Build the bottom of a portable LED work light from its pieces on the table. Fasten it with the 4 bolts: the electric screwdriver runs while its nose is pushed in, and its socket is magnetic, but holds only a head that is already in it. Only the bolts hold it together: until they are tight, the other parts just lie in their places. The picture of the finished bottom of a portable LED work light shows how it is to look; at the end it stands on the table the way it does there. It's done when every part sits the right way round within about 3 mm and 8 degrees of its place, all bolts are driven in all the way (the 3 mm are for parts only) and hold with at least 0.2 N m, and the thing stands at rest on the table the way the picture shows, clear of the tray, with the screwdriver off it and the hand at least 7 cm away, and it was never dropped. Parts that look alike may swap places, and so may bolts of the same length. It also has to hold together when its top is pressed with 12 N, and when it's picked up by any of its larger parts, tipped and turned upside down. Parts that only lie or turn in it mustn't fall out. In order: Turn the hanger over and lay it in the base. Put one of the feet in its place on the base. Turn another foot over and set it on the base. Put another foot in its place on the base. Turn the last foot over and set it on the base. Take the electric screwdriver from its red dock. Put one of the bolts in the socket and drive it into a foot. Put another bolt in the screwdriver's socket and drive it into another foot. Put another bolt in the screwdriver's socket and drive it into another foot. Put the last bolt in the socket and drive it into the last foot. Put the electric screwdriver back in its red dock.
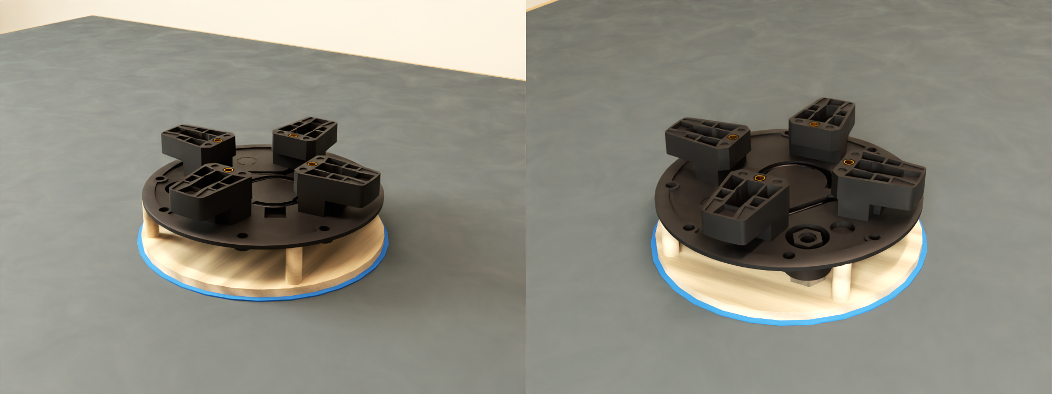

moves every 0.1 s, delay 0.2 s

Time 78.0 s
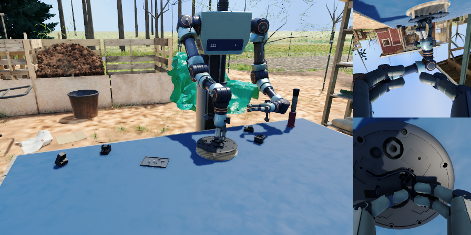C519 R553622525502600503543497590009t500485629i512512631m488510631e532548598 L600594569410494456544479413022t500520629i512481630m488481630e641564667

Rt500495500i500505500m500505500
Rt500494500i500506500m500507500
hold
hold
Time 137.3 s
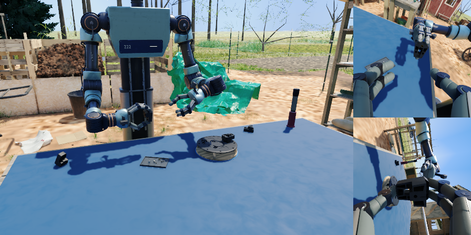C519 R469583520591494541502402482051t500466645i512534646m488534646e391564568 L496579524413540471458471586063t500541646i512460647m488460647e526563619

R511494503512502494500 L489497501500499506500
R505497502 L495498501500499503500
hold
R499500501500500500500
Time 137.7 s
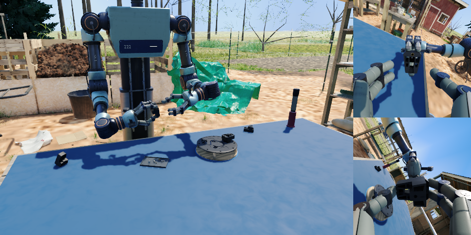C519 R476579520591473531489411455051t500466645i512534646m488534646e397565571 L488577524409526469461465585063t500541646i512460647m488460647e519564620

hold
hold
hold
hold
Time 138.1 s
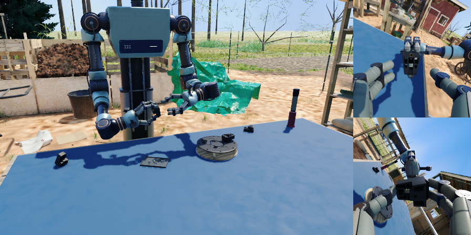C519 R477579520591472531488412454051t500466645i512534646m488534646e398565571 L488577524408525469461464585063t500541646i512460647m488460647e519564620

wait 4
L497500499
L491502496
L485503494500501500500
L482504493
Ri500478495 L483505494
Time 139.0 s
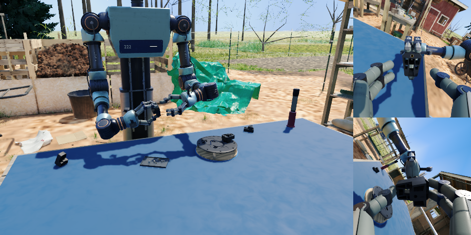C519 R477579520591472531488412454051t500466645i512534646m488534646e398565571 L486578523408525469461464585063t500541646i512460647m488460647e517564619

L484504495
L487502496
Ri500479495 L493500498
hold
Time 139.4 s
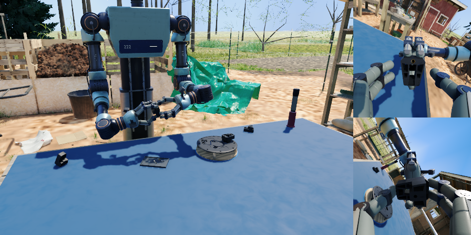C519 R477579520591472531488412454051t500466645i512534646m488534646e398565571 L479580520408525470462464585063t500541646i512460647m488460647e510565615

hold
Lt500494500i500506500m500506500
Lt500488500i500512500m500512500
Lt500488500i500512500m500512500
Lt500488500i500512500m500512500
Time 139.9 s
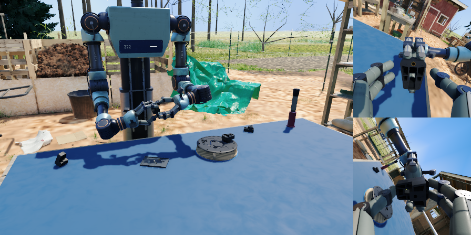C519 R477579520591472531488412454051t500466645i512534646m488534646e398565571 L478580519408525470462464585062t500540646i512460647m488461647e508565615

Lt500489500i500512500m500512500
Lt500495499i500503499m500504499
Lt500488495i500508497m500507497
L499500501t500479491i500515494m500513494
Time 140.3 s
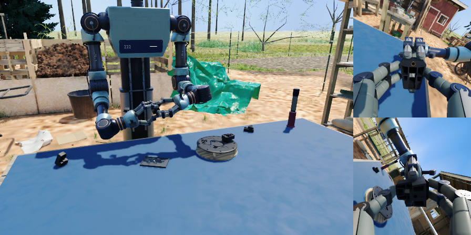C519 R477579520591472531488412454051t500466645i512534646m488534646e398565571 L478580519408525470462464585035t500527646i512474647m488475647e508565615

Lt500476490i500518494m500516494
Lt500476490i500519494m500517494
L500499501m500517495
Lt500476491
Li500519494
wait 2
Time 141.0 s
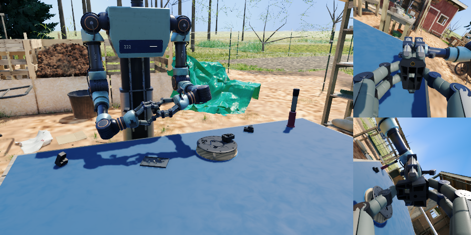C519 R477579520591472531488412454052t500465645i512534647m488534647e398565571 L477580519408526470462464585032t500525645i512474646m488477646e507565615

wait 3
Rt500523494i500481495m500481496
Rt500510498i500491499m500492499
Rt500499500i500501500m500501500
Rt500498500i500502500m500502500
Rt500498500i500503500m500503500
Rt500497500i500504500m500504500
Rt500491500i500508500m500508500
R500499501
Rt500494500
hold
hold
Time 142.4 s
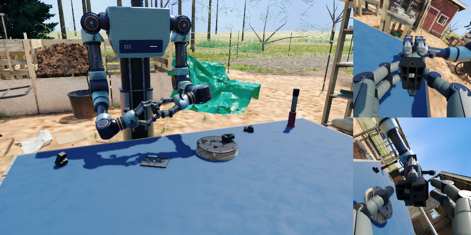C519 R477579520591472531488412454068t500457645i512542647m488542647e398565571 L477580519408525470462464585031t500524645i512474646m488477646e508565615

R494500499
R486503496t500502500i500498500m500498500 Li500520494
R476505494502502502500t500504500 L505499503501500499500
R468506492506504506500t500510500i500493500m500493500 L512500505503499498500
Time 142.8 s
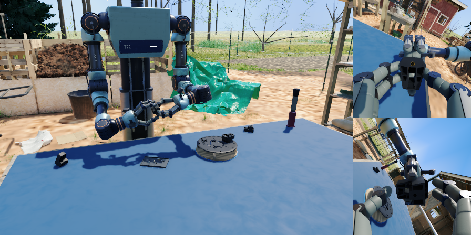C519 R475579519591472531488412454072t500455645i512543647m488544646e397565570 L478580519408525470462464585031t500524645i512474646m488477646e508565615

R461507491511506510500t500516498i500488499m500488499 L516508505508498494500t500477491
R456507491515509514500t500500501i500499500m500499500 L516519504516497489500
R453508490518511517500t500495500m500502500 L518525502521495486500
R453508489519512516500t500492501 L520526502523492484500
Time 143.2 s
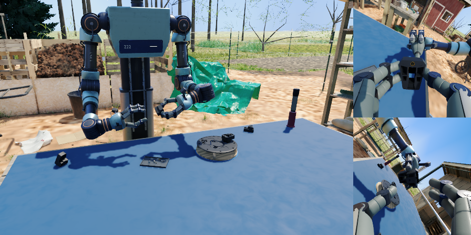C519 R461583514596480521495417444052t500467645i512535646m488536646e386565572 L483583521411534470457459581031t500524645i512474646m488477646e511565616

R452507488519512515500 L524525503523490483500
R451506489519513515500 L528524503523488483500
R452506489518513514500 L531521504522486483500
R454506489517513513500 L532518505520485483500
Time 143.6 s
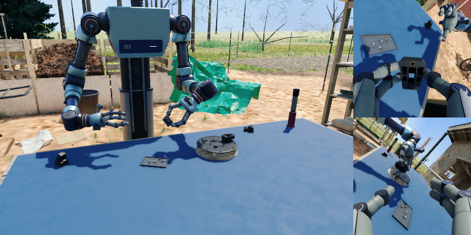C519 R440588508600501501502436423063t500459645i512540647m488539646e363559579 L494596522426563477437447557031t500524645i512474646m488477646e514565613

R454507489517513512500 L534516505519483483500
R453508489517513512500 L535513505518481483500
R453508489516513512500 L535510505517481483500
R454507489515513511500 L536506506515480483500
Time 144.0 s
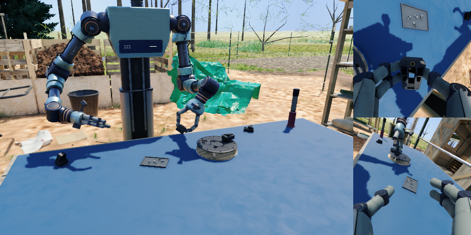C519 R422592502597520487498455411063t500459646i512540647m488539646e342546580 L507605523445582482417451528031t500524645i512474646m488477646e515564611

R455508489514513510500 L536503507513479483500
R455508488514514510500 L538501508512478483500
R454508488514514509500 L536498508511478484500
R454507488513514509500 L533496508509479485500
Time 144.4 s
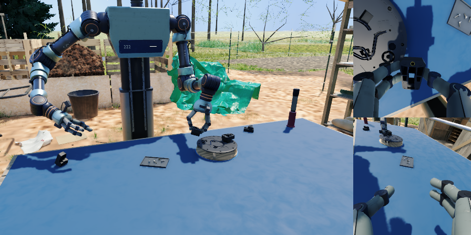C519 R398598496587543475483478404064t500459646i512540647m488539646e327530576 L527609527475597491404474487031t500524645i512474646m488477646e516564608

R455507488512513508500 L525501506506484487500
R456507488511513508500 L517509505504489491500
R464508489510512507500 L509515504503494495500
R474510491508509505500 L504516502
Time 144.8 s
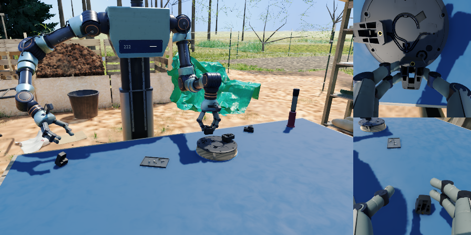C519 R377602490575559469466494406064t500459646i512540647m488539646e320516569 L541609530497600499409497459031t500524645i512474646m488477646e517564606

R490510492504505503500 L500511501
R504510494 L500504501499500500500
R508507497500501501500
R505502500
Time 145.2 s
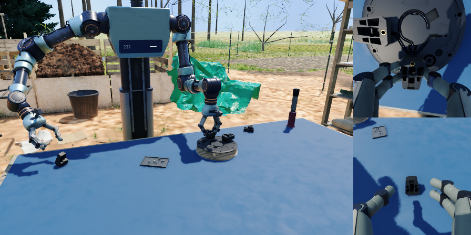C519 R368607485567566467456500410064t500459646i512540647m488539646e320516567 L542614531500600501411500455031t500524645i512474646m488477646e516564606

hold
hold
hold
hold
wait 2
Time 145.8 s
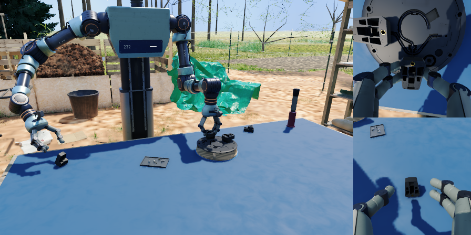C519 R369609485567567467455500411064t500459646i512540647m488539646e322520568 L542615531500600500411500455031t500524645i512474646m488477646e516564606

hold
hold
hold
hold
hold
hold
hold
hold
hold
hold
hold
hold
hold
hold
hold
hold
Li500520493
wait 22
L501502501
L501504502500499499500
L501504502
L500503501500500500500
hold
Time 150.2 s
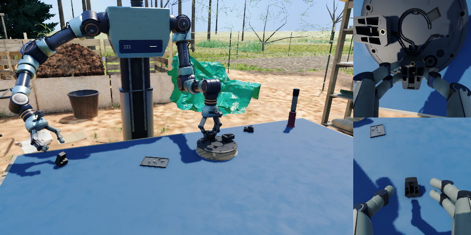C519 R370609485567567467455500411064t500459646i512540647m488539646e322520568 L542616531501600501411501455031t500524645i512474646m488477646e516564606

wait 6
Li500521493
hold
Lt500488497i500511498m500509498
Lt500499500i500501500m500501500
Lt500502500i500499500m500499500
Lt500503500i500497500m500497500
Lt500503500i500497500m500496500
Lt500506500i500494500m500492500
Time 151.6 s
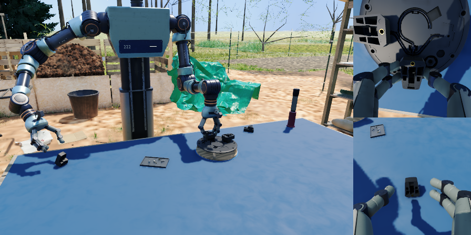C519 R369609485567567467455500411064t500459646i512540647m488539646e322520568 L542616531500600501411501455035t500527645i512473646m488475646e516564606

Lt500506500
Li500497500
hold
hold
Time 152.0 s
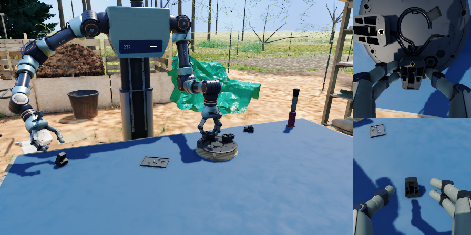C519 R369609485567567467455500411064t500459646i512540647m488539646e322520568 L542616531500600501411501455047t500532645i512467646m488468647e516564606

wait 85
R500500501 L500497501
R500502501 L500489501
R501504501500499500500 L500481499500502500500t500507500i500494500m500494500
R501507502 L499480493500509500500t500515500i500485500m500486500
R501509502500499500500 L498483486500517501500t500517500i500484500m500484500
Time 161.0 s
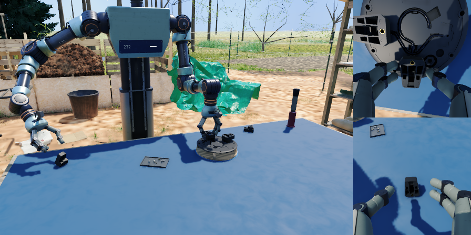C519 R369610485567567467455500411064t500459646i512540647m488539646e323521569 L542615531500600501411501455049t500533645i512467646m488467646e516564606

R501512502 L497490479500524501500t500512500i500488500
R501513501500499500500 L496496475499528501500
R502513501 L495498475499530501500
R503512500499499500500 L494498475499530500500
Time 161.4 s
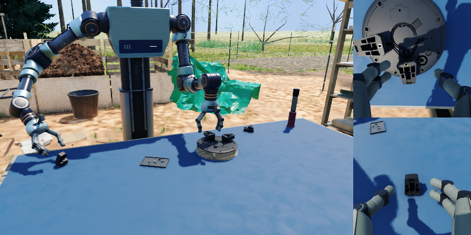C519 R370614485567567468456500410064t500459646i512540647m488539646e326527570 L541608525500600501403500476079t500549645i512453647m488453647e515563599

R504510500499499500500 L493497476499530500500
R505508499500499500500 L493496477499530500500
R506507498 L492495477499531500500
R507507498 L492495478499530500500
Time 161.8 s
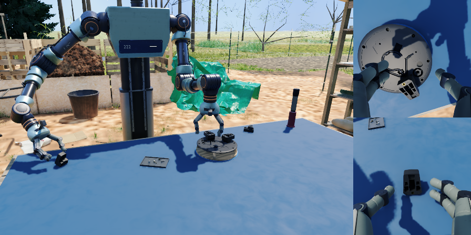C519 R371620485568566468458500409064t500459646i512540647m488539646e331534570 L538607513499600501402499520083t500551645i512451647m488451646e513560589

R507506499 L492494479499527500500
R507504499 L493494483499523500500
R505503500 L495495488499518500500
R504502500t500506500i500494500m500494500 L497497494500512500500
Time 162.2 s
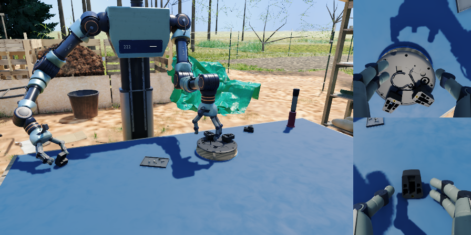C519 R374623484568566469458500409064t500459646i512540647m488539646e335539569 L534605503499600501420499560083t500551645i512451647m488451646e511556579

R502500500t500512500i500488500m500488500 L498498498
Rt500512500i500488500m500488500
Rt500512500i500488500m500488500
Rt500512500i500488500m500488500
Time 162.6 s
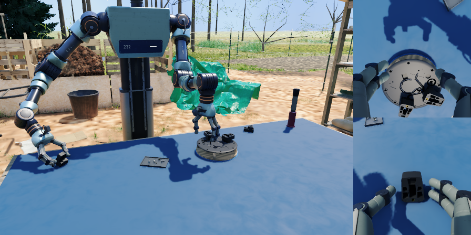C519 R375625483568566469458500409054t500464646i512536647m488535646e336540569 L531604499500600501433499574083t500551645i512451647m488451646e510554576

Rt500505499i500497499m500497499
Rt500512496i500493498m500491498
Rt500521491i500487495m500484494
Rt500523490i500483494m500481493
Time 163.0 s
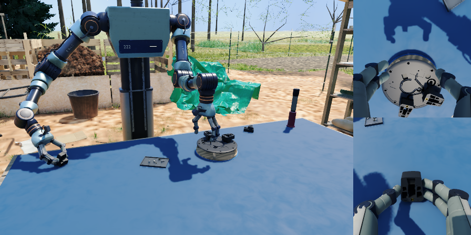C519 R375624483568566469458500409035t500474646i512524647m488526647e336540569 L531604499500600501433499574083t500551645i512451647m488451646e510554576

Rt500524490i500481494m500478493
hold
Rt500523491
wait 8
R500493501
R500484500 L501499501
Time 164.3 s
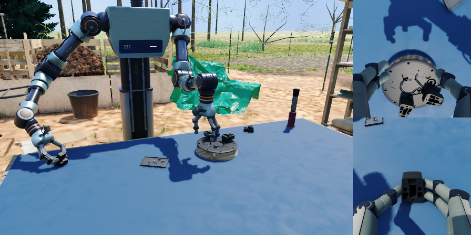C519 R375625483568566469458500409032t500476645i512524646m488526646e336540569 L531604499500600501433499574083t500551645i512451647m488451646e510554576

R503478500496495502500
R508477499492488504500
R513483498488482505500
R516490497485477506500
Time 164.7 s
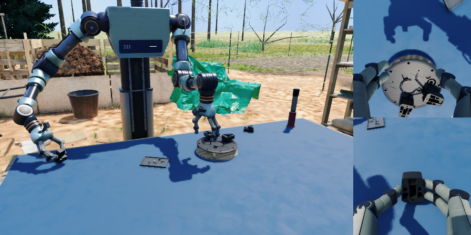C519 R375620483568566469459499409032t500476645i512524646m488526646e333536569 L531604499500600501433499574083t500551645i512451647m488451646e510554576

R517494497483476506500
R517495497482475506500
R517496497483475507500
R517496497483476507500
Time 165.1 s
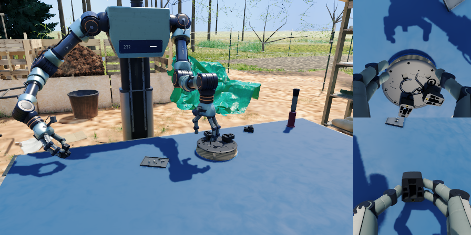C519 R382614481571567477492475403032t500476645i512524646m488526646e334537566 L532604499500600501433499574083t500551645i512451647m488451646e510554576

R517495497482476506500 L500500501
R518495497482475506500 L501500501
R518495497483475506500
R517495498483476506500m500478493
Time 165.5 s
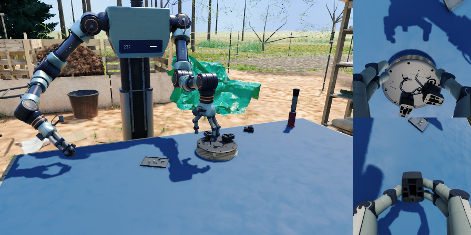C519 R390612480571569485529452417032t500476645i512524646m488526646e338541563 L531604499500600501433499574083t500551645i512451647m488451646e510554576

R518495497483475506500
R518495497483475506500
R518495497483475506500
R518495497483475506500
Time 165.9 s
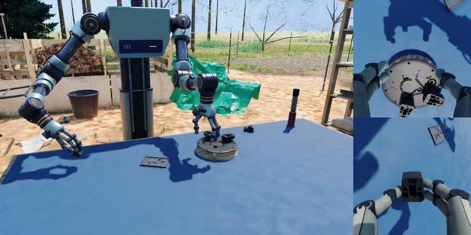C519 R398611480569572494560438449032t500476645i512524646m488526646e344545560 L532604499500600501433499574083t500551645i512451647m488451646e510554576

R520495496483475506500
R519495497484475506500
R519495497484475506500
R519494497484475506500
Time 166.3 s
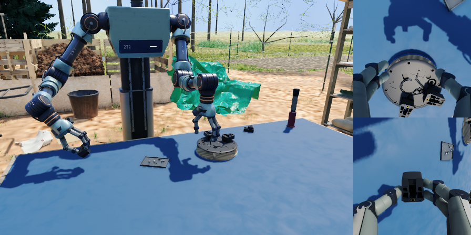C519 R407609479564577500577437492032t500476645i512524646m488526646e351549556 L532604499500600501433499574083t500551645i512451647m488451646e510554576

R520494498484474506500
R519495498484473506500
R520495498485473507500
R520495498485474507500
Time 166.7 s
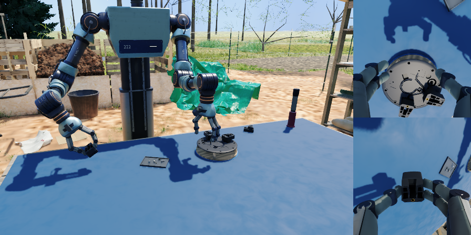C519 R414608478556583503577447535032t500476645i512524646m488526646e360553553 L532604499500600501433499574083t500551645i512451647m488451646e510554576

R520495498486474507500
R520494497486473507500
R520494497487473507500
R521495497488474508500
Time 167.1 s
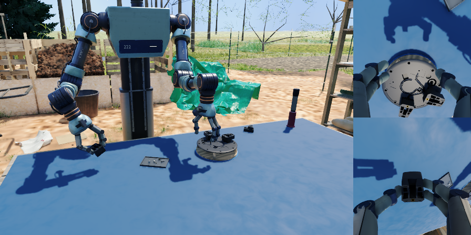C519 R421607478547588504562463569032t500476645i512524646m488526646e371557551 L532604499500600501433499574083t500551645i512451647m488451646e510554576

R521495497488475508500
R519495498489477507500
R515495498492480506500
R511497499494486505500
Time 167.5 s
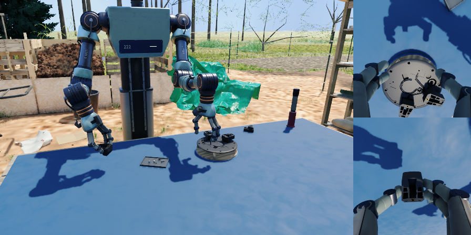C519 R430606477534594503528487595032t500476645i512524646m488526646e384559549 L532604499500600501433499574083t500551645i512451647m488451646e510554576

R506498499497492503500
R502498500499497501500
hold
hold
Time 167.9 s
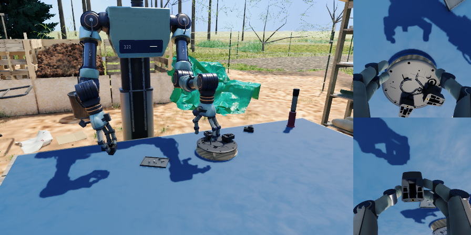C519 R434605476527596501506497600032t500476645i512524646m488526646e393560549 L532604499500600501433499574083t500551645i512451647m488451646e510554576

hold
hold
B500502505
B499508516
L501499501 B498516531
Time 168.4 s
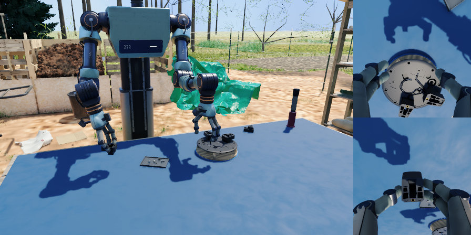C519 R434605476527596501506497600032t500476645i512524646m488526646e393560549 L532604499500600501433499574083t500551645i512451647m488451646e510554576

B497522544
Rm500478492 B497528556
B496533566
B495535571
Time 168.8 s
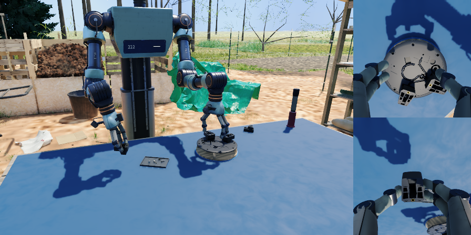C519 R450605477527596504498497600032t500476645i512524646m488526646e403560547 L546604509500600501427499568083t500551645i512451647m488451646e518554584

B494536575
B494535571
B495533567
Ri500482495 B496530562
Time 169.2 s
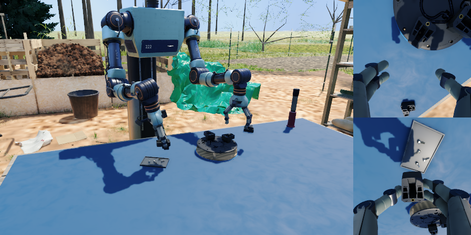C519 R492605489525596509477497597032t500476645i512524646m488526646e431560548 L579604540499600501414499552083t500551645i512451647m488451646e536554607

B497525552
B497519540
B498512525
R497500499500500499500 B500505511
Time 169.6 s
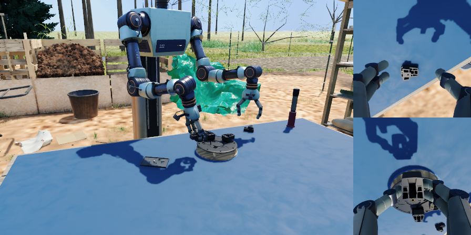C519 R526605507523596513460497591032t500476645i512524646m488526646e455560553 L602604573499600501406499535083t500551645i512451647m488451646e547554631

hold
hold
Ri500482494
hold
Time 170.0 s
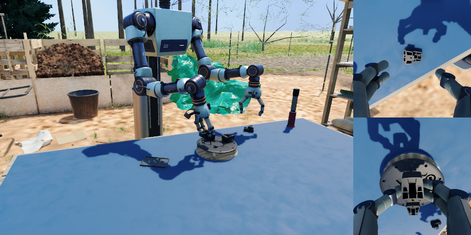C519 R534605513523596514455497589032t500476645i512524646m488526646e461560555 L607604582499600500405499531083t500551645i512451647m488451646e549554637

hold
hold
hold
hold
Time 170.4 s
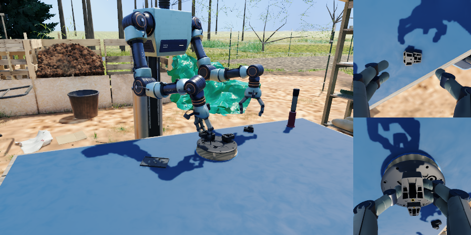C519 R533605512523596514455497590032t500476645i512524646m488526646e461560555 L606604581499600501405499531083t500551645i512451647m488451646e549554636

hold
hold
hold
hold
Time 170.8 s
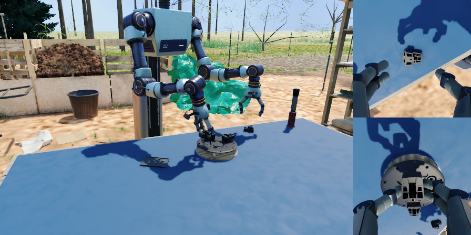C519 R533605512523596514456497590032t500476645i512524646m488526646e461560555 L606604581499600501405499531083t500551645i512451647m488451646e549554636

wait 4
Rt500522492
hold
R499503501
R500510501500500501500
R500514501t500523491
R501515502499499501500
